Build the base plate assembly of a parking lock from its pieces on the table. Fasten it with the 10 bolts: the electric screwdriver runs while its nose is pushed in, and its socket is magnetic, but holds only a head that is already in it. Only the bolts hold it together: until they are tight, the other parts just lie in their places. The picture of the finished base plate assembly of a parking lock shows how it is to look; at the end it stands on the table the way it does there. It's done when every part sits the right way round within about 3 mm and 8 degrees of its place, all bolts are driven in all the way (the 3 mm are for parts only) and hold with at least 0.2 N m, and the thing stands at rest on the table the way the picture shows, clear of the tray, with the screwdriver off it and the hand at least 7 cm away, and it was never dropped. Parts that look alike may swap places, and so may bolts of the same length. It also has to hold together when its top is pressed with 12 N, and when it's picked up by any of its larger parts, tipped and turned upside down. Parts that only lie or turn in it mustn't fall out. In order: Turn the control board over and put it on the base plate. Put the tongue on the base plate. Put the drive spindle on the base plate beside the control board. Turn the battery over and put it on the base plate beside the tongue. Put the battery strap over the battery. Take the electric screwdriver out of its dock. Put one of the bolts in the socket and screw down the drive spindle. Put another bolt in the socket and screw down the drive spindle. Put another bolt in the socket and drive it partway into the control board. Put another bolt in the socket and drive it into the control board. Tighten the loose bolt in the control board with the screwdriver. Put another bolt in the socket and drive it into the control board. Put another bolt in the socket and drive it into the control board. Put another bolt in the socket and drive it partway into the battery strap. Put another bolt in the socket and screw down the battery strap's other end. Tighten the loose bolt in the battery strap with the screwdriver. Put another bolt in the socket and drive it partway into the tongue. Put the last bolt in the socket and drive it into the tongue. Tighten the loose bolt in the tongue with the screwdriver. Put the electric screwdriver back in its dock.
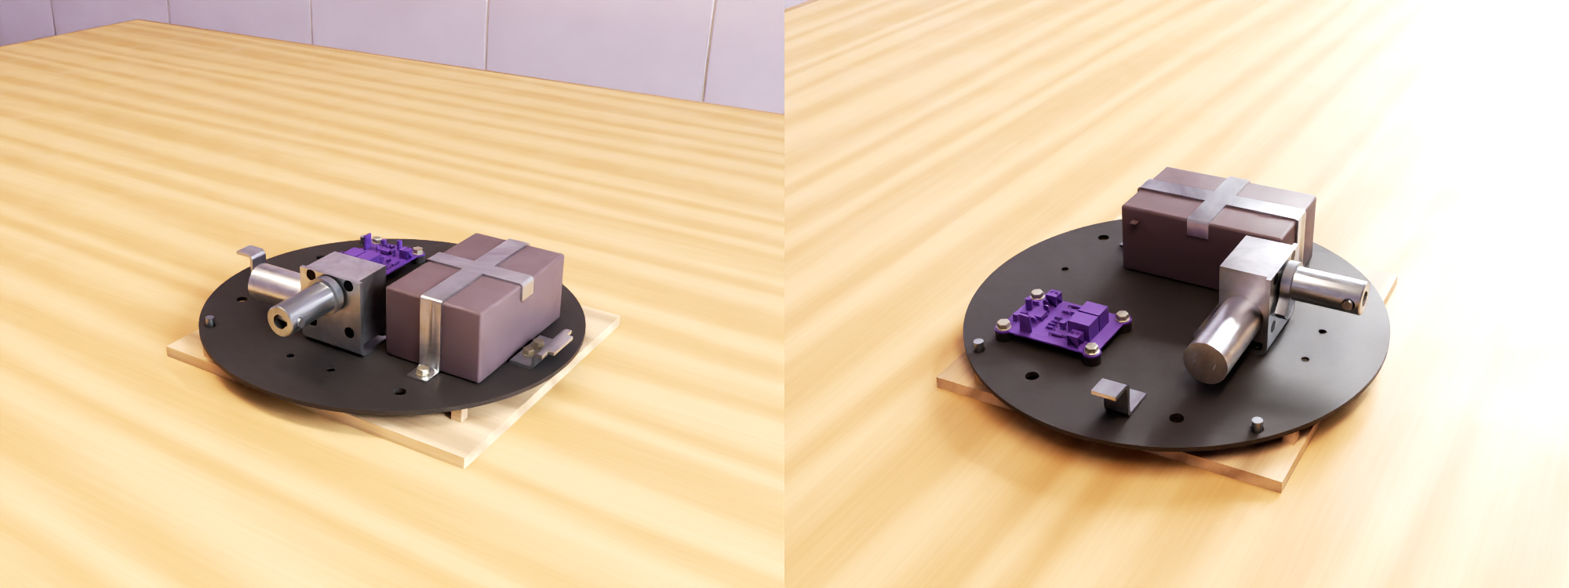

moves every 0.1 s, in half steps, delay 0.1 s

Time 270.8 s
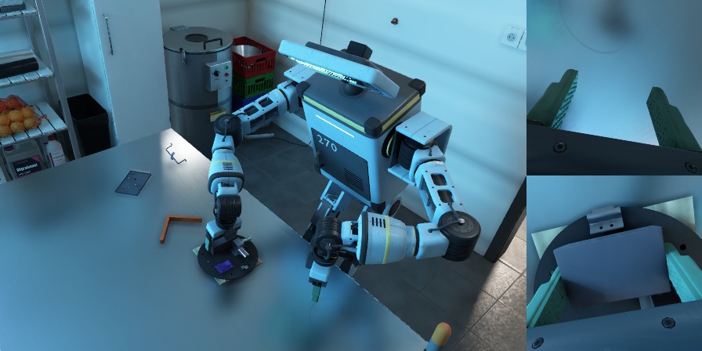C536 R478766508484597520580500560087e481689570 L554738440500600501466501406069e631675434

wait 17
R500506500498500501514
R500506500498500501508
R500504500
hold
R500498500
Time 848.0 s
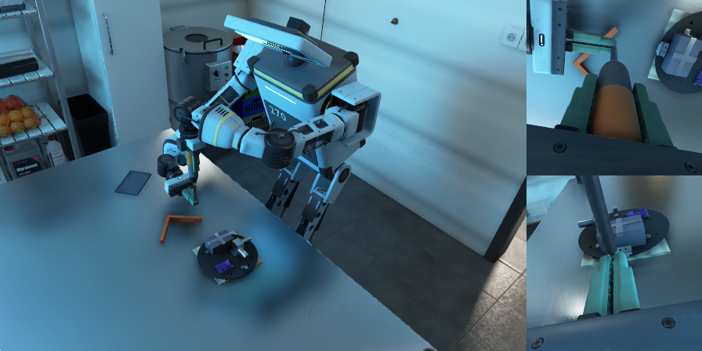C536 R453749540562519424423499436002e446726653 L452710541503600498561497421034e522669515

L500500500502558499500
L500500500502562499500
L500498500502564499500
L499498498502564499500
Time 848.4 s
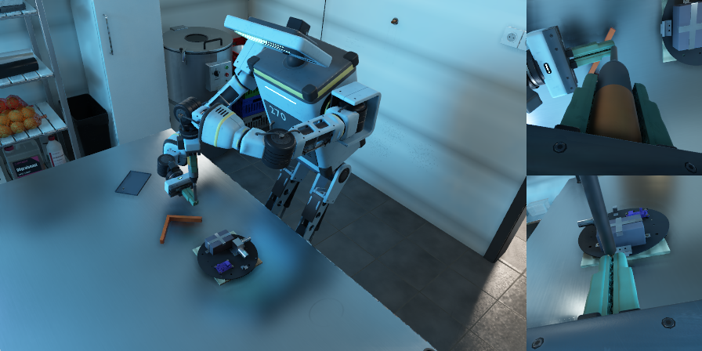C536 R453749540562520424423499436002e446726653 L453711541503600498525497403034e522669514

L500500500502564499500
L500500500502564499500
L500500500502566499500
L500498500502564499500
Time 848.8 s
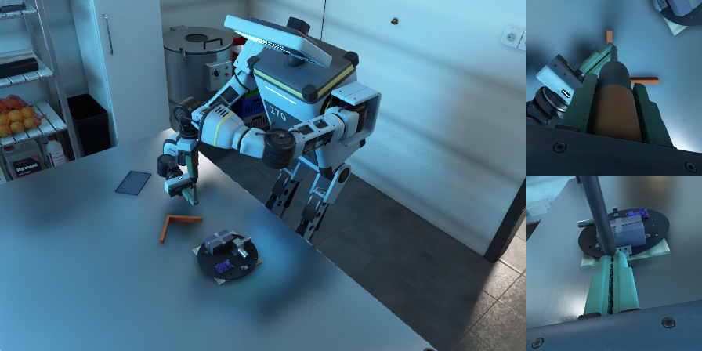C536 R453749540562520424423499436002e446726653 L453711541503600498477499403034e522669515

L500498500502564499500
L500498500502564499500
L500500500502564499500
L500500500502558499500
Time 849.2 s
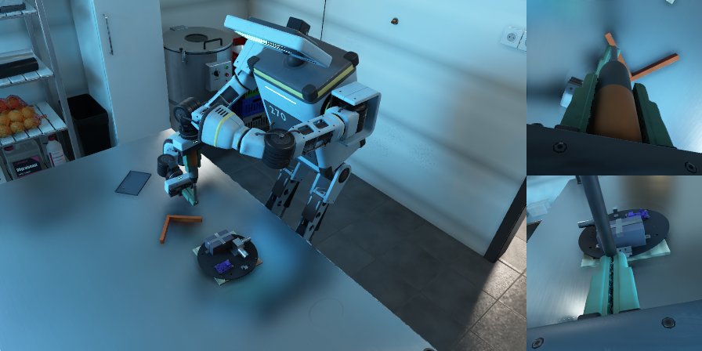C536 R453749540562519424423499436002e446726653 L453711541503600498430500429034e522669515

L499500498502548499500
L500500500502530499500
hold
hold
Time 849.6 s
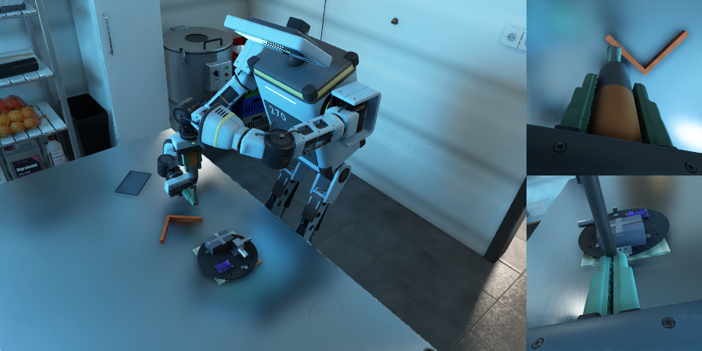C536 R453749540562520424423499436002e446726653 L452711540503600498412502453034e522669515

hold
Le494540509
hold
hold
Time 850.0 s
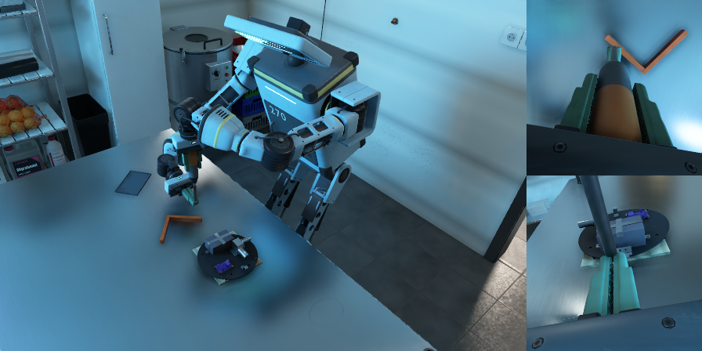C536 R453749540562520424423499436002e446726653 L453711541503600498412501453034e522672515

hold
hold
L500500500
R500498500
hold
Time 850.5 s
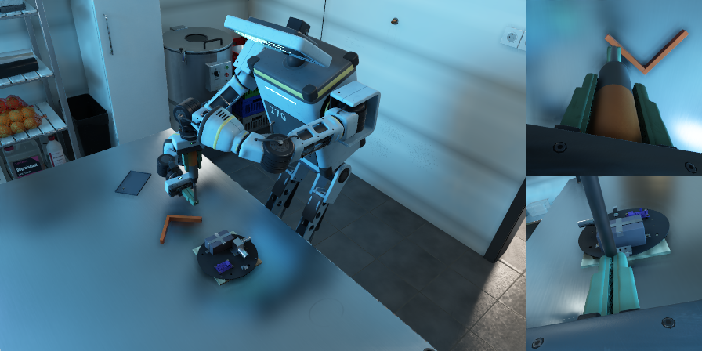C536 R453749540562520424423499436002e446726653 L452711540503600498412501453034e521674516

R500498500499500498515
R500498500499500498513
hold
hold
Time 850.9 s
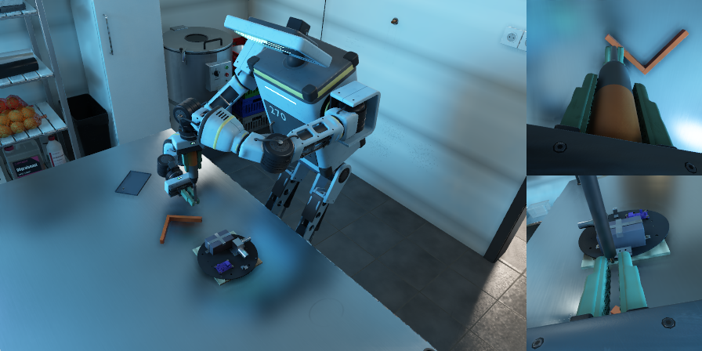C536 R453749540562519424423500437015e446726652 L452711540503600498412502453034e521675516

hold
hold
hold
hold
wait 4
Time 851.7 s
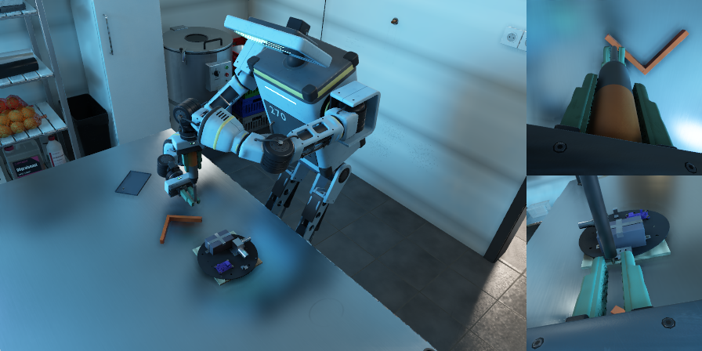C536 R453749540562519424423500436015e446726653 L452711540503600498412502453034e521675516

hold
hold
hold
hold
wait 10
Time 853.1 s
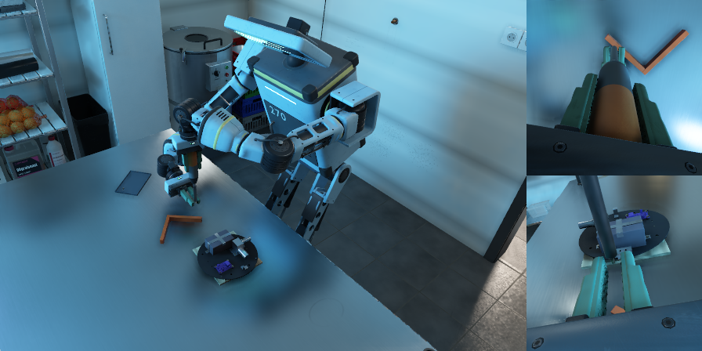C536 R453749540562519424423500436015e446726653 L452711540503600498412502453034e521675516

hold
hold
hold
hold
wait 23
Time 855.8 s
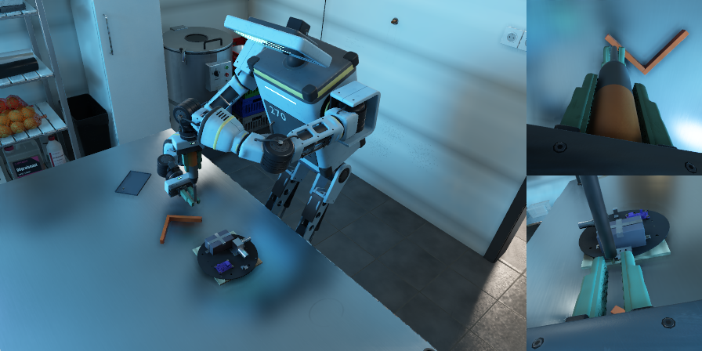C536 R453749540562519424423500436015e446726653 L452711540503600498412502453034e521675516

hold
hold
hold
hold
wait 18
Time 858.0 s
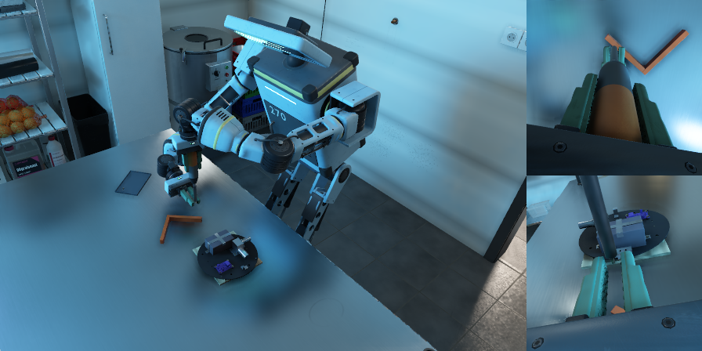C536 R453749540562519424423500436015e446726653 L452711540503600498412502453034e521675516

hold
hold
hold
hold
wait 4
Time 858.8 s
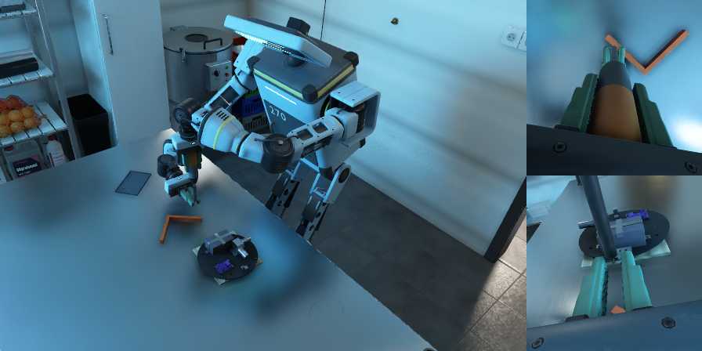C536 R453749540562519424423500436015e446726653 L452711540503600498412502453034e521675516

hold
hold
hold
hold
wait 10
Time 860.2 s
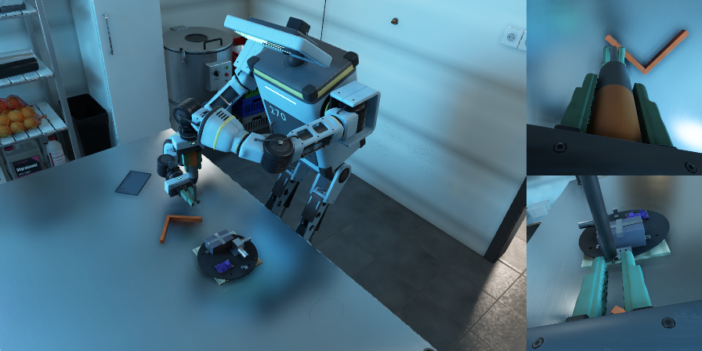C536 R453749540562519424423500436015e446726653 L452711540503600498412502453034e521675516

hold
hold
hold
hold
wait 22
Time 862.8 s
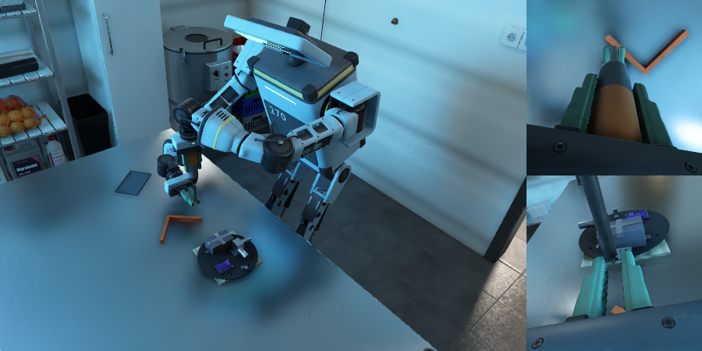C536 R453749540562519424423500436015e446726653 L452711540503600498412502453034e521675516

hold
hold
hold
hold
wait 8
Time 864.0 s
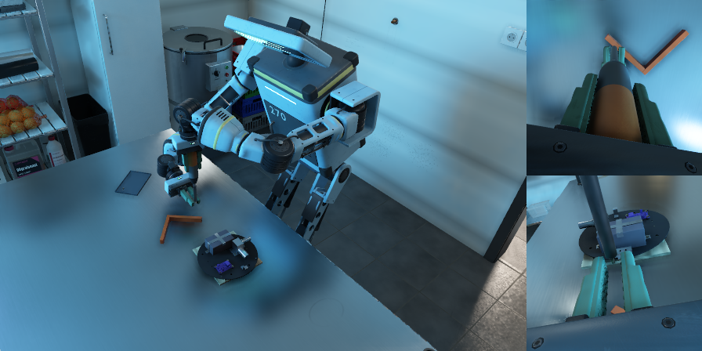C536 R453749540562519424423500436015e446726653 L452711540503600498412502453034e521675516

hold
hold
hold
hold
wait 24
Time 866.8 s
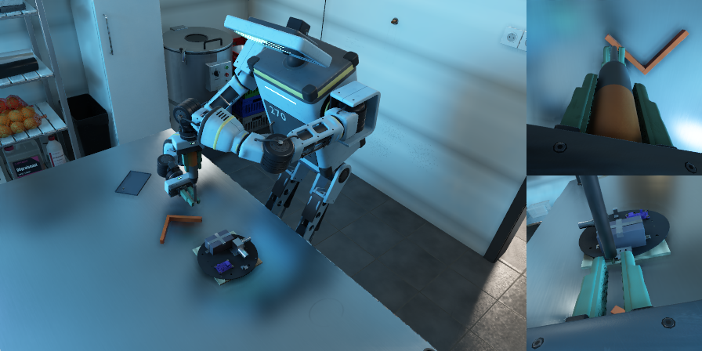C536 R453749540562519424423500436015e446726653 L452711540503600498412502453034e521675516

hold
hold
hold
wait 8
R498500504 L500494500
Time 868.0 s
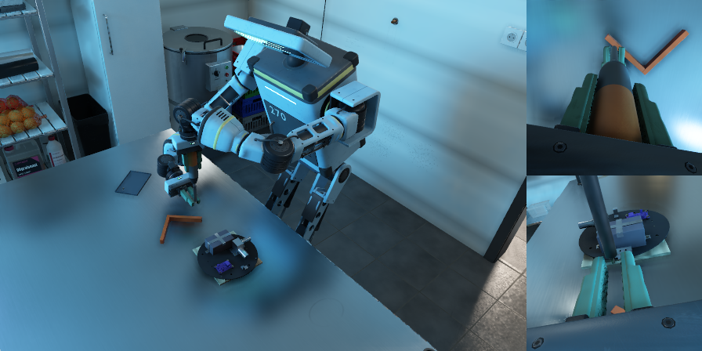C536 R453749540562519424423500436015e446726653 L452711540503600498412502453034e521675516

R491498512 L500488500
R480498520498500504495 L500480497500506500500e504476495
R466496531497498512500 L507476490500520500500e510464487
R450498540492496526500 L516480481500538500500e520458477
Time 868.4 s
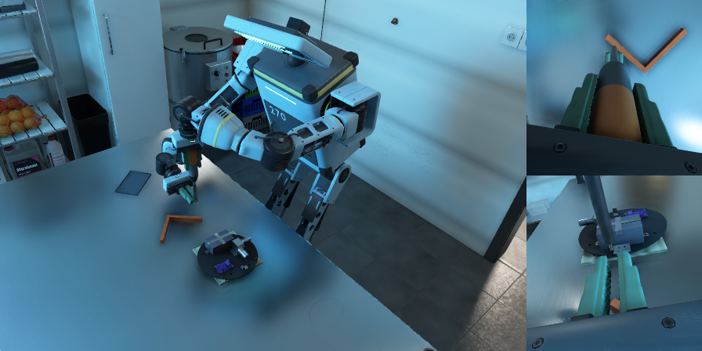C536 R450749543562520424423497436010e446726654 L453709540503600498410502456034e521672516

R436504541486492548500 L523494470502560499500e529466468
R427516540482486566500 L528508461500578497500
R422516536479480578500 L532512456500586497500
R419516536479474581500e472464513 L533514458500588497500e538504467
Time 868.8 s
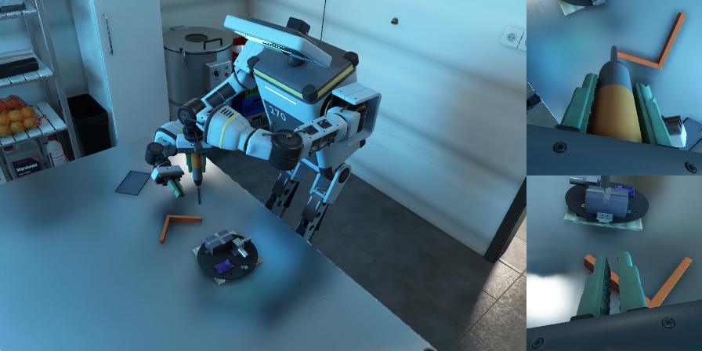C536 R438750551558533425433468434010e441722660 L457708534503600497400503495034e527667509

R419518536481470582500 L533516458502590496500
R419520539483466580500 L532516456502590496500
R417520540486462581500 L532514456502590496500
R417518540489458578500 L530514460500584497500e536502475
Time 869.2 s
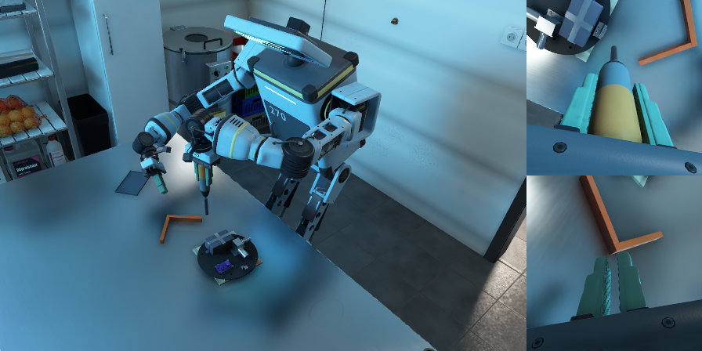C536 R421754559547555431481430432010e436715662 L464712524503600496419504558034e535668502

R416516541492454576500 L525520466500572497500
R413518543497450572500 L518528474500554497500
R415520544500446570500 L509540486502530499500
R417518543503444568500 L502540493500512500500
